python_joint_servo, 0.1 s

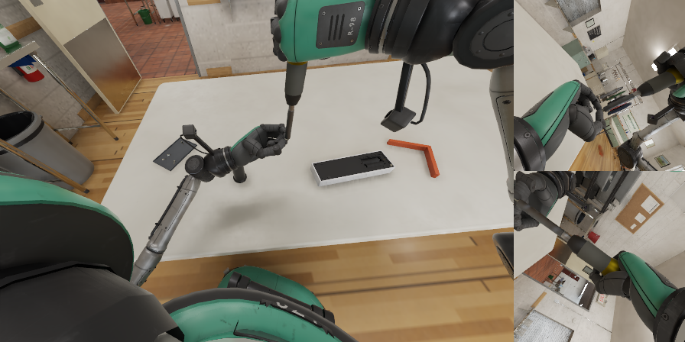R joints 63 23 -39 125 64 -53 -81, 462 102 412, 83 55 -11, -56 83 -7, 0, tips 36 65 102, 20 35 71, 5 34 70, -9 31 66, -22 30 63. L joints -8 15 0 125 106 -47 22, 409 63 236, -9 -96 27, -100 9 -1, 0, tips 17 -38 106, 19 -51 108, 7 -44 71, -10 -41 63, -21 -39 57. Torso joints 219. Base. Head 20 46. Camera 141 27 498, 53 24 -81, 34 -94 -5
right.servo_j([1.094, 0.408, -0.682, 2.177, 1.112, -0.919, -1.414])
right.gripper.move(0.000)
right.move_thumb(0.036, 0.065, 0.102)
right.move_index(0.020, 0.035, 0.071)
right.move_middle(0.005, 0.034, 0.070)
right.move_ring(-0.009, 0.031, 0.066)
right.move_little(-0.022, 0.030, 0.063)
left.servo_j([-0.132, 0.254, 0.006, 2.187, 1.842, -0.821, 0.381])
left.gripper.move(0.000)
left.move_thumb(0.017, -0.038, 0.106)
left.move_index(0.019, -0.051, 0.108)
left.move_middle(0.007, -0.044, 0.071)
left.move_ring(-0.010, -0.041, 0.063)
left.move_little(-0.021, -0.039, 0.057)
torso.move(0.219)
base.move(0.000, 0.000, 0.000)
head.move(0.347, 0.803)

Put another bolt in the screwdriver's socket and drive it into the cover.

right.servo_j([1.096, 0.408, -0.682, 2.177, 1.114, -0.922, -1.413])
right.move_thumb(0.034, 0.070, 0.099)
right.move_index(0.021, 0.044, 0.057)
right.move_middle(0.005, 0.045, 0.058)
right.move_ring(-0.010, 0.043, 0.052)
right.move_little(-0.023, 0.038, 0.045)
left.servo_j([-0.132, 0.255, 0.006, 2.188, 1.841, -0.821, 0.382])
left.move_thumb(0.018, -0.039, 0.106)
left.move_index(0.019, -0.050, 0.107)
